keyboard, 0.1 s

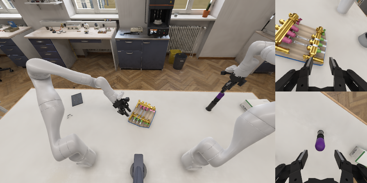R 656 563 542, 0 100 0, 88 0 48, 71. L -78 723 448, 60 74 -31, -22 -23 -95, 45. Camera 826, 0 73 68, 100 0 0

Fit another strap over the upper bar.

L> a21 r1 w2 k4 q4 j2
